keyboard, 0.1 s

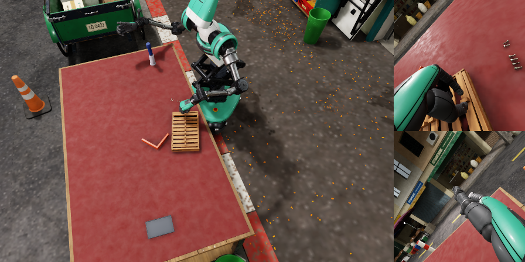R -570 1293 1788, -12 -4 -99, -99 -3 13, 0, tips 64 96 80, 23 80 105, 5 84 111, -13 78 105, -32 68 91. L -110 1523 1207, -6 100 0, 100 6 5, 6, tips 15 -32 124, 16 -62 126, 6 -44 74, -10 -40 66, -21 -39 60. Base. Camera 1579, -1 83 56, 100 2 0

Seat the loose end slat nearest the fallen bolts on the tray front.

L> r16 z8 thumb 0 2 0 index 0 -2 0
